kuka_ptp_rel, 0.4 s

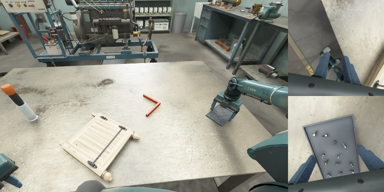R joints 57 65 -80 47 -87 66 52, 430 -613 12, 0 0 -100, -95 -31 0, 96. L joints 93 72 -115 122 -101 71 91, 352 310 106, -1 -1 -100, 64 -77 0, 30. Torso joints 404. Base. Head -20 41. Camera 109 -29 580, 71 -26 -66, -34 -94 0

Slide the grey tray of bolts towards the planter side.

R: PTP_REL {A1 0.48, A2 1.69, A3 -0.08, A4 3.50, A5 -0.71, A6 0.35, A7 1.88}
R: GRIP(85.8)
L: PTP_REL {A1 -0.02, A2 0.21, A3 -0.03, A4 0.05, A5 -0.04, A6 -0.09, A7 -0.15}
